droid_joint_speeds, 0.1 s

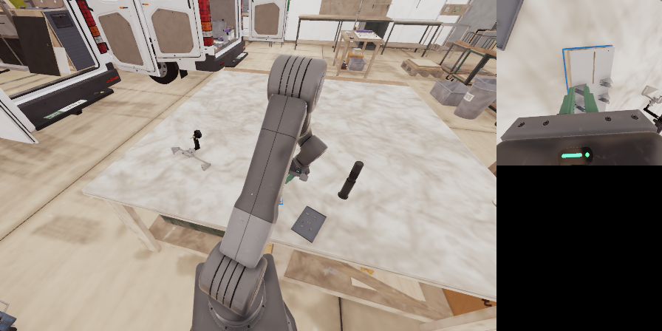R joints 35 48 83 28 57 -44, 478 -253 91, 16 37 -91, 11 91 39, 16. Torso joints 449. Base. Camera -86 -13 736, 73 -10 -68, -13 -99 0

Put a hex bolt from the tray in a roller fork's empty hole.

[0.24, -0.03, 0.17, 0.34, -0.07, 0.62, 0.85, 0.000, 0.000, 0.000, 0.00]
